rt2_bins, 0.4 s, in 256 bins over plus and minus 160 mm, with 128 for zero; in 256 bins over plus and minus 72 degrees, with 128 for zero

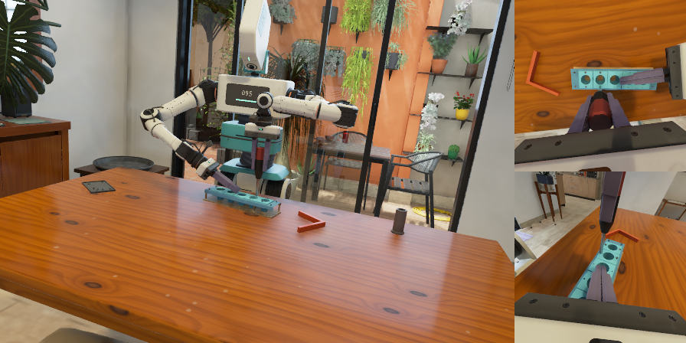R 370 79 66, -15 86 -49, 99 17 1, 0. L 353 161 169, -2 1 -100, 3 -100 -1, 34. Base. Camera 1725 634 500, -92 -32 -23, -35 93 10

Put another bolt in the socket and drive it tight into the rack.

0 128 128 128 128 128 128 245 128 128 127 128 128 128 255 128 128 128
